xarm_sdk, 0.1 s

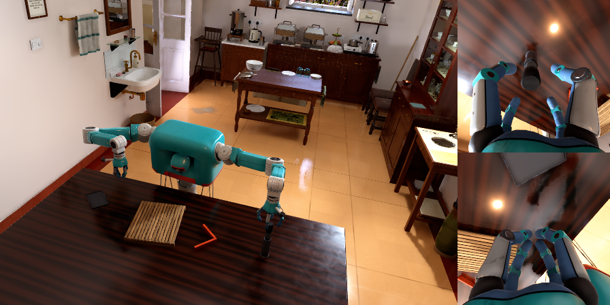R 352 -253 928, 0 0 -100, -96 26 0, 13, tips 0 -13 123, 13 0 123, 0 13 123, -13 0 123. L 423 642 980, 5 2 -100, 100 0 5, 74, tips 0 44 123, 44 0 123, 0 -44 123, -44 0 123. Base. Camera 1726 832 2069, -83 -27 -49, -35 93 8
right.set_servo_cartesian([351.9, -252.5, 928.2, 179.8, 0.1, -105.2])
right.set_gripper_position(84)
right.move_thumb(0.0, -12.9, 122.9)
right.move_index(12.7, 0.0, 123.3)
right.move_middle(0.0, 13.0, 122.8)
right.move_ring(-12.7, 0.0, 123.2)
left.set_servo_cartesian([422.5, 641.8, 980.2, 177.4, -0.9, 90.2])
left.set_gripper_position(501)
left.move_thumb(0.0, 43.9, 122.9)
left.move_index(43.7, 0.0, 123.1)
left.move_middle(0.0, -43.8, 122.9)
left.move_ring(-43.7, 0.0, 123.1)
base.move(0.0, 0.0, 0.0)

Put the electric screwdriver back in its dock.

right.set_servo_cartesian([352.0, -252.6, 928.1, 179.8, 0.1, -105.2])
right.set_gripper_position(83)
right.move_thumb(0.0, -12.2, 122.6)
right.move_index(12.1, 0.0, 123.0)
right.move_middle(0.0, 13.2, 122.8)
right.move_ring(-12.8, 0.0, 123.2)
left.set_servo_cartesian([422.0, 642.8, 1013.9, 177.5, -0.9, 90.1])
left.set_gripper_position(504)
left.move_thumb(0.0, 43.7, 122.8)
left.move_index(44.3, 0.0, 123.0)
left.move_middle(0.0, -44.3, 122.7)
left.move_ring(-43.8, 0.0, 122.6)
base.move(0.2, 0.0, 0.0)
